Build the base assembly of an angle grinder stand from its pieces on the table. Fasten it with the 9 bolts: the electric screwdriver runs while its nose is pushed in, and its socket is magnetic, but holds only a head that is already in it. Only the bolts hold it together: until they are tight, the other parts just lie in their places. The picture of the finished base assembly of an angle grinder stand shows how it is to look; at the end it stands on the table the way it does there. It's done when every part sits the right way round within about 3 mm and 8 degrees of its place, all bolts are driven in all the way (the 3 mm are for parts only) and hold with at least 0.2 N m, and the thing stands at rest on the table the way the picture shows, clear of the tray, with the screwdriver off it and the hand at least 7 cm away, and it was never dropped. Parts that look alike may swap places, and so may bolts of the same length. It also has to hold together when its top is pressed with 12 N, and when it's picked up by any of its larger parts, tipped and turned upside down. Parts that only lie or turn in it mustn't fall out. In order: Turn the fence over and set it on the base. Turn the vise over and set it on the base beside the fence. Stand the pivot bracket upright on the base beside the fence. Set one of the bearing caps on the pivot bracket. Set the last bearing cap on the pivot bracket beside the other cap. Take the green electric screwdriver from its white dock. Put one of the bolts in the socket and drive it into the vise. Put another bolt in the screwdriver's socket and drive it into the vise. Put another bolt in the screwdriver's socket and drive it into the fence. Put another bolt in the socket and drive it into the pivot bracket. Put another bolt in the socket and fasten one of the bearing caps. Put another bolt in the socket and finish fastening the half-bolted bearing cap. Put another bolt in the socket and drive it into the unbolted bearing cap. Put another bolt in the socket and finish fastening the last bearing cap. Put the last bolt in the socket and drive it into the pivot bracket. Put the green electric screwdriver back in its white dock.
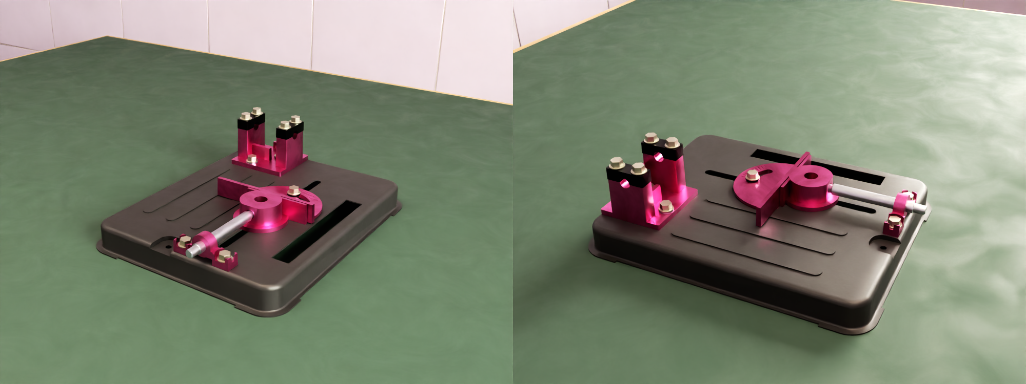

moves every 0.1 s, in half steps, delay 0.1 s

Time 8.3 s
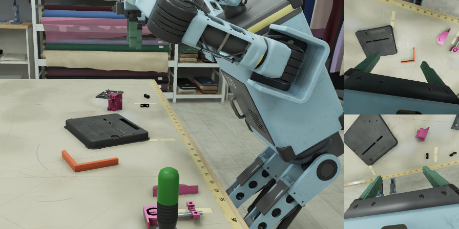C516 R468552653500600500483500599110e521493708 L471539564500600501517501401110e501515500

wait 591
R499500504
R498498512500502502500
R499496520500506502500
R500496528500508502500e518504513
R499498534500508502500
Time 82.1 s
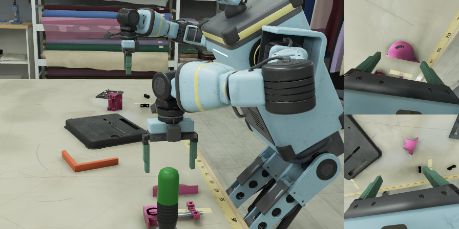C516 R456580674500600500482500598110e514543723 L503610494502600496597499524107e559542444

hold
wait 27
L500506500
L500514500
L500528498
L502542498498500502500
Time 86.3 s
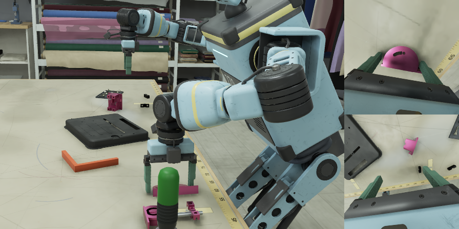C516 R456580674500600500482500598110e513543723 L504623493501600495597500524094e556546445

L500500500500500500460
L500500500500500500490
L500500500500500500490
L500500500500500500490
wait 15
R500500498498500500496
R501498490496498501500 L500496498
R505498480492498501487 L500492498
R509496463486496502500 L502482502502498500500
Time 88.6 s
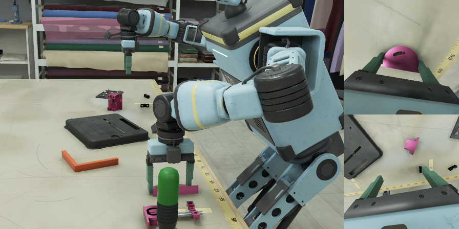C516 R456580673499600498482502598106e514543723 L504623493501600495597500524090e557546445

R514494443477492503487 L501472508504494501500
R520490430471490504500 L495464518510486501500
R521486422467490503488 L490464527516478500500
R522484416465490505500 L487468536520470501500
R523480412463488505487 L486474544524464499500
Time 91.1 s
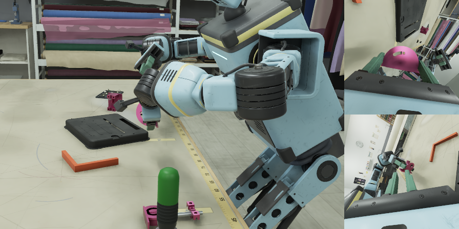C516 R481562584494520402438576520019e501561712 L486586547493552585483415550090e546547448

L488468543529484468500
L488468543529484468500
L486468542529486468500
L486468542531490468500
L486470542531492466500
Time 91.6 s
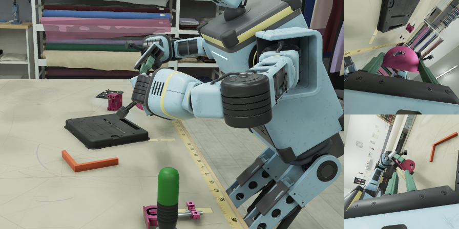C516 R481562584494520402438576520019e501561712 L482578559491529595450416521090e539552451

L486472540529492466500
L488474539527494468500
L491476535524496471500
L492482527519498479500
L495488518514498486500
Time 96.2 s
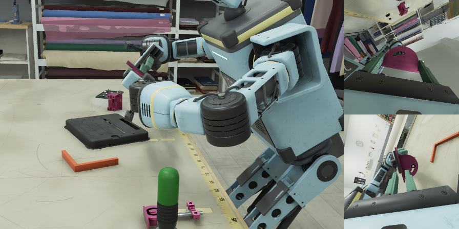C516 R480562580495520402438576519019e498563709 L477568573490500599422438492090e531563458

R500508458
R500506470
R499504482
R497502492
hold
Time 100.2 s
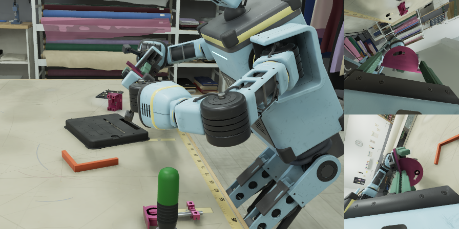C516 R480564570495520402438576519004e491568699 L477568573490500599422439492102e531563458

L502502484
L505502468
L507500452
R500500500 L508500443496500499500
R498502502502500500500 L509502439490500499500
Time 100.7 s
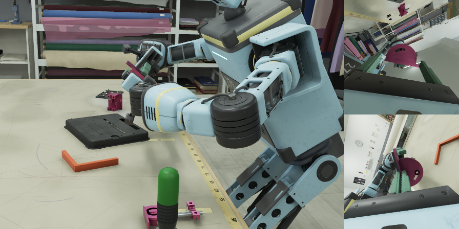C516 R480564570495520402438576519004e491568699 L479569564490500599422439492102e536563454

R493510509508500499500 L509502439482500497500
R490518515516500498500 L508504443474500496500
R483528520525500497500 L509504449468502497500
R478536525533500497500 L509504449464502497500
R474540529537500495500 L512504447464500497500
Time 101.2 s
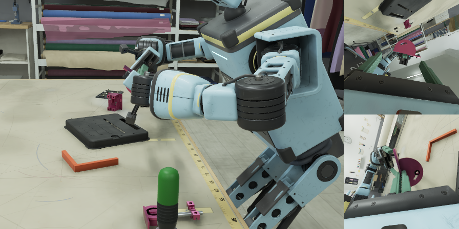C516 R477569573495534406439573530004e490564700 L481570549491522597420440506102e547552448

R471542532537500495500e490466499 L514504443464500497500
R471542530537502497500 L514504443462500497500
R469542530537502497500 L512504445462500497500
R471540530537502495500 L513506449464502497500
R473540532539502496500 L513504449464502497500
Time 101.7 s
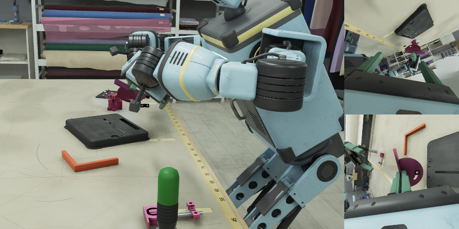C516 R469580582497565424442561554004e487556699 L485571534491554584418448525102e554542445

R475540533539500498500 L514504447462500497500
R473542534537500497500 L512504445462500497500e510474499
R473542536537502497500 L514504445464500497500
R473540536537502497500 L514502445464500497500
R473538536537502497500 L516504446464500495500
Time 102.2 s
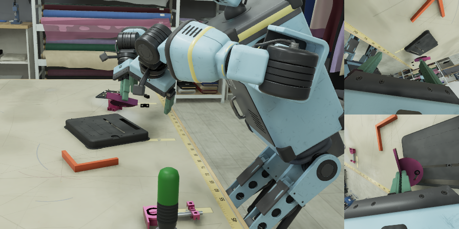C516 R462592591499587451444540573004e483551693 L489572519494579561417462541102e558535445

R471534536538502499500 L514500443462500497500
R473536536538502499500 L514500443462500497500
R473536536537502497500 L514498443462500497500
R473538534535502497500 L514496443464500497500
R475540531533502499500 L516496444464500497500
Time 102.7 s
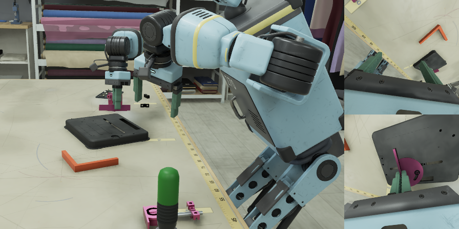C516 R454602602500599484446514583004e478549685 L493572503497595530416481550102e558532445

R483540522524502499500e486498472 L514498447466500495500e502484502
R488538512516502500500 L511502451468500495500
R495530505508500501500 L507502463476500499500
R498520502504500501500 L505500477484502500500
R502514500 L504500486492500499500
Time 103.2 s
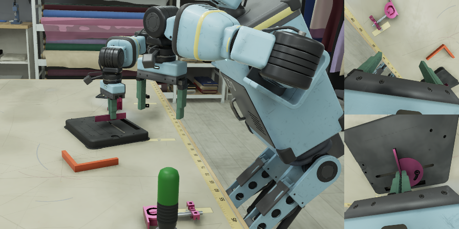C516 R450611606500600501447500585004e475549678 L496572491499600503415498553102e559530445

hold
hold
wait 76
R500502500
R500508502
R500514502498500502500
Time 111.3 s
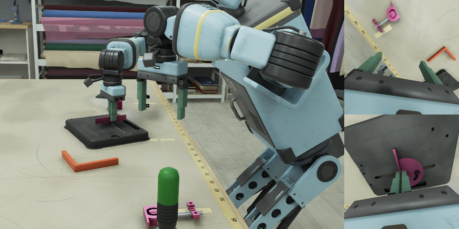C516 R451613606501600501447499585004e475550678 L496572490500600501415499553102e559530445

R500514502
R500510500
R500506500
R500504500
R500502498
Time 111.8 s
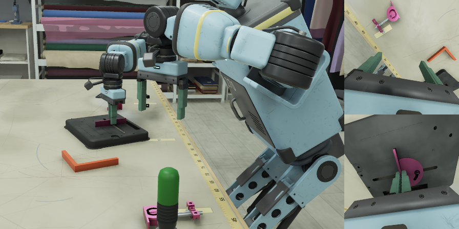C516 R451616606500600500447500585004e476552678 L496572490500600501415499553102e559530445

hold
R498500498
R496502499
hold
R498502500
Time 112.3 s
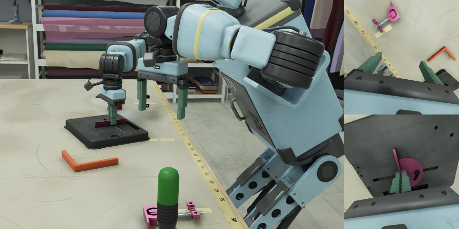C516 R451616606500600500447500585004e475552678 L497572490500600501415499553102e559530445

R500502500
hold
hold
R500504500
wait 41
R500504500500500500514
R500504500500500500511
R500502500
hold
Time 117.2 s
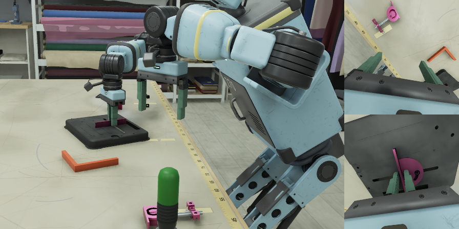C516 R451617606500600501447500585015e475553678 L496572490500600501415499553102e559530445

hold
R500494500
R500486502
R500472502
R500462502
R500448500
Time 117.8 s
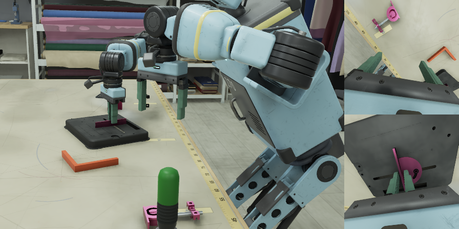C516 R451613606500600500447500585015e476551678 L496572490500600501415499553102e559530445

R502438500e500464502
R504434499
R504434499
R500450498
R498466498
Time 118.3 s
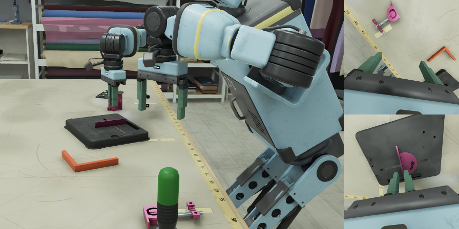C516 R451597606500600500447500585015e476543679 L497572490500600501415499553102e559529445

R498484500
R498494500
hold
hold
hold
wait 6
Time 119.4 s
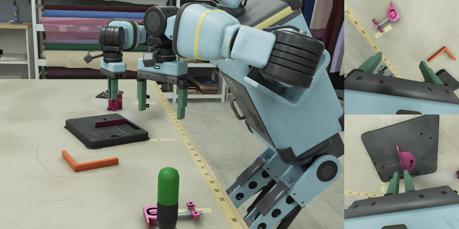C516 R451592606500600500447500585015e475541679 L496572490500600501415499553102e559529445

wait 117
L500500500500502500493
R503496508500504500500 L501506494500506500500
R505492521500508500500 L504514486500510500481
R510482540500514500500 L506530471500520498500
R520474559500522500500 L508544457498530498472
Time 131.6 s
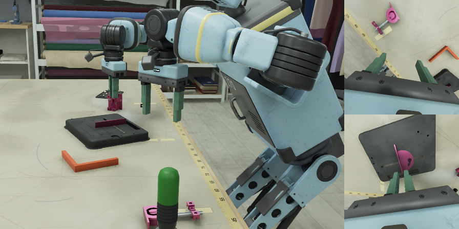C516 R452591609500600500451500587015e476541681 L497574488500600501419499558075e560530445

R525468576500530500500e538482572 L512552445498538500500
R532466585500534500500 L514554443500542500472
R533464592500536500500 L517558440500544498500
R536466590500534498500 L517560436500544498489
R534464588500534498500 L514562433500544500500
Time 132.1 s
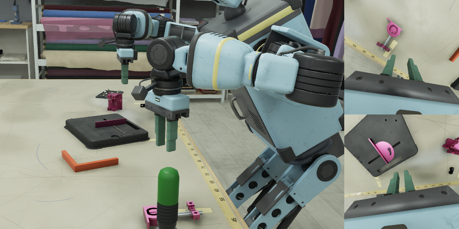C516 R459582631499600500479500598015e487537700 L501589472502600501446500584028e570538443

R534460588502536498500 L514568433500544500500
R531464581502532498500 L514566447500538500500
R525470576500530498500 L509562465500528500500
R517480561500524498500 L505550480500516500500
R508488542500514500500 L503534492
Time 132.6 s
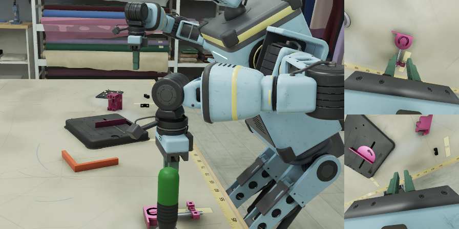C516 R468573653500600500509500600015e504537717 L504606458502600501477500597027e578543442

R501494520500508500500 L500518498
hold
hold
R500500500
hold
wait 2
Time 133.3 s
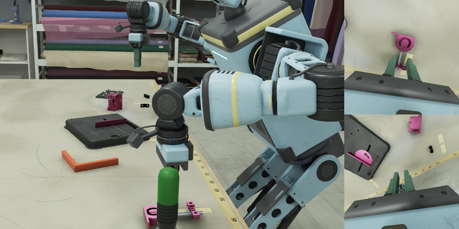C516 R468572657500600500514500599015e509537720 L504610458502600500477500597027e578544442

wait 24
L502508500
L502518500
L502532500500502500500
L502544500
L502546500
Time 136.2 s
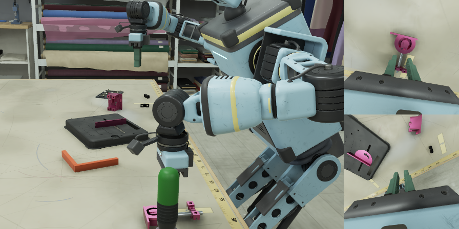C516 R468572657500600500514500599015e508537720 L504615458502600500478500598027e578544442

L502540500
L502530500
L502520500
L500510500
hold
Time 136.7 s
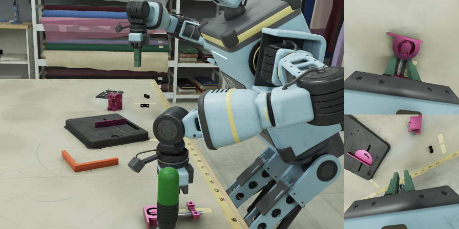C516 R468572657500600500514500599015e508537720 L505624458502600500478500598027e576546442

hold
L500500500500500500473
hold
hold
hold
hold
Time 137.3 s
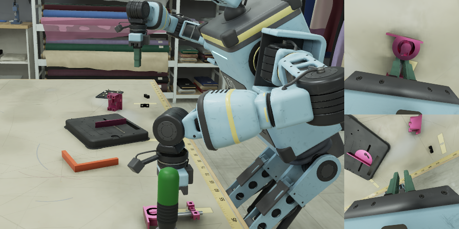C516 R468572657500600500514500599015e508537720 L505624458502600500478500598010e576546442

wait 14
R499500496498498500505 L500498500
R498500488494498499500 L502494500
R497498477488496498507e500494500 L499486504
R495496465478492499500 L498476512502502500500
R495496453470488498506 L495468523508504499500
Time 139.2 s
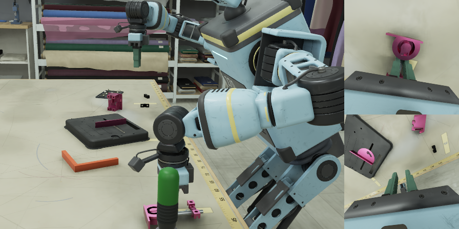C516 R468571655501600496512504599022e508536719 L505622458502600500478500598010e576545442

R496498441466488497500 L492462543516506498500
R497496435462488499506 L483456562524508499500
R495496435462486499500 L481458578531510498500
R495494437462488499505 L477460588535512499500
R497494437462488501500 L475464591536512499500
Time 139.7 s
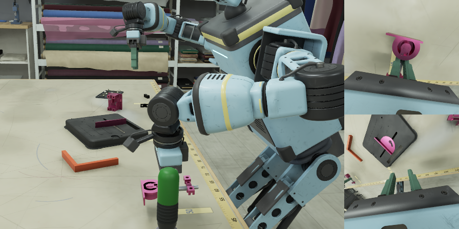C516 R467570639506593465501535594034e507539719 L502612472504598518484483597010e573543442

R497494435461488502506 L474466593536512499500e459490504
R495494435461488502500 L475464591536512501500
R493492434459490502506 L477462592536510503500
R495492437459492504500 L481462592538510503500e465496505
R495488439461492506505e491520495 L481460592538512503500
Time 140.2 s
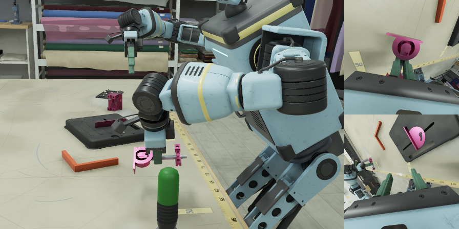C516 R465569621511575434491566574051e505543717 L495602497507587548495452588010e563542443

R497488439461490504500 L477458590536510503500e458498508
R495486439461492506500 L477458590536508505500
R494488441461494506500 L477460592537508507500
R496490441461494506500 L476462594538508505500
R492490440461496506500 L473462589538508505500
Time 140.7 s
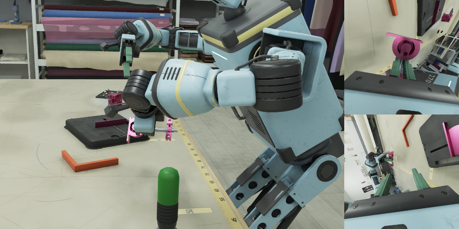C516 R464565604513547413483588544056e501550714 L489591522509566574506425566010e552542446

R492490440461496506504e478542473 L471460589537506507500e451514519
R494490445465496507500 L473458589537504509500
R496492457471498508500e486554472 L477458588537504509500
R498494471479500505497 L480460584537504507500
R499496482486500502500 L480460584537502507500
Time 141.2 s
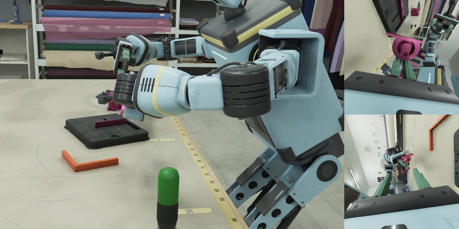C516 R463563589515516403476596512060e496562707 L482580546511538592515408537010e538547451

L476458583537502509500
L474460579537502509500e452542538
L477462574533500509500
L483468564527498508500
R500498500 L488476543520498505500
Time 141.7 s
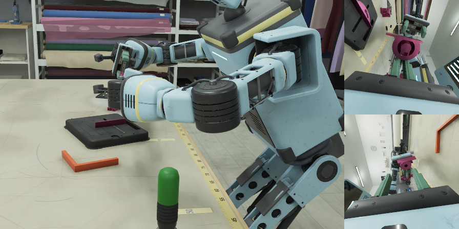C516 R462562586515510402475597506057e495566705 L475569568512507599523403504010e525558461

L493486523512500502500
L497494510506500501500
hold
hold
hold
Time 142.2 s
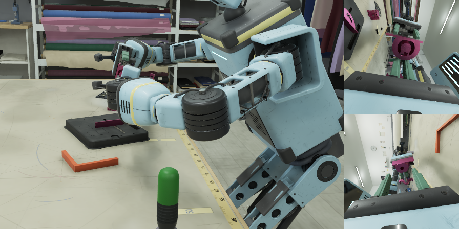C516 R462562586515510402475597506057e495566705 L473566575511497599525403494010e522563465

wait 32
R501502494
R502502484
R502504470
R506504458500502500500
R507504454
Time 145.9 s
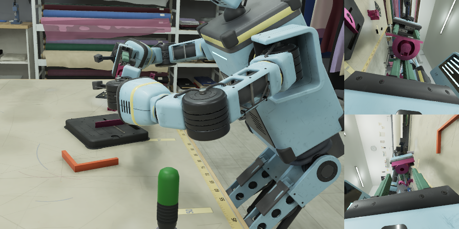C516 R463562583515510402475597506057e493567703 L474566575511497599525403495010e522563465

R508504459
R507504469
R505502480
R501500490
R501500496
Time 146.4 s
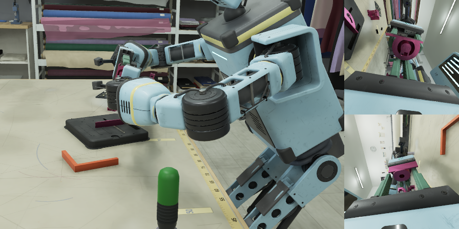C516 R464564573514510402475597506057e489568697 L473566575511497599525403495010e522563465

hold
R500500500500500500460
R500500500500500500460
R500500500500500500460
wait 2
R500500500500500500460
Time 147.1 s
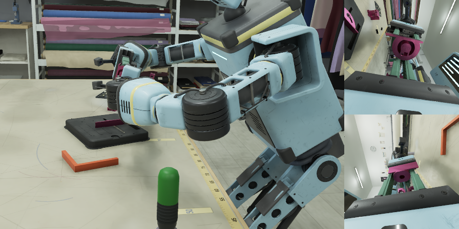C516 R464564573514510402475597506043e489568697 L474566575511497599525403494010e522563465

R500500500498500500490
R500500500498500500490
R500500500500500500490
hold
hold
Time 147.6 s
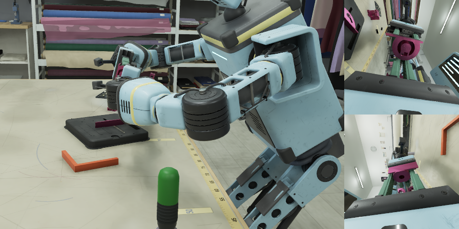C516 R464564573514510402475597506042e489568697 L474566575511497599525403494010e522563465

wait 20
L500500500500500500515
L500500500500500500512
R500498500
hold
hold
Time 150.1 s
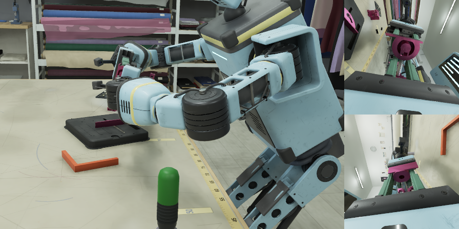C516 R464564573514510402475597506042e489568697 L473566575511497599525403494022e522563465

L499500494
L498502486
L497502467
L497502451
R500500500500500498500 L498502443496500501500
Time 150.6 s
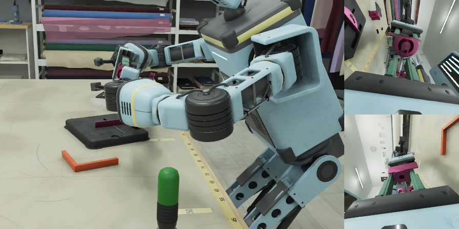C516 R464564573514510402475597506042e489568697 L473566570511497599525403495022e523563463

R500504500503500496500 L502504442490500501500
R497510504509500493500 L507504440482500501500
R495518507516502486500 L513506441475500503500e531452470
R494524513523504479500 L518506444469500504500
R493530517530504472500 L522506447463502505500
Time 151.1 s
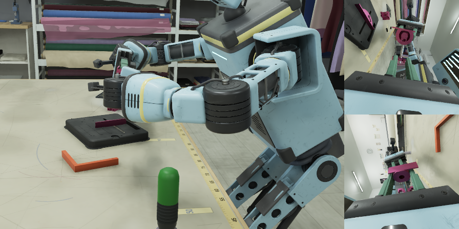C516 R464567574514518403483597515042e488565697 L475567553510513599527404510022e532556456

R493532519533506470500 L520506448461502504500
R493534521535508471500 L516506446463500505500
R495534520535510471500 L514506445463500505500
R495532520535510471500e491450495 L516506446463500505500
R495534520534512473500 L518506446463500505500
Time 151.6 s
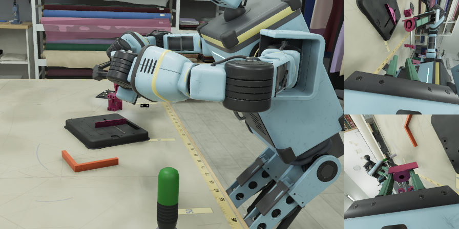C516 R462576579516543411511588545042e486553698 L480569539509546588531414542022e540544450

R495534521536516473500 L520504444463502503500
R495536521536518475500 L520504444463502503500
R493534523534518477500 L520506446463500505500
R493534523534520477500 L520506444463500505500
R493532523535520479500 L518506442463500505500e521474495
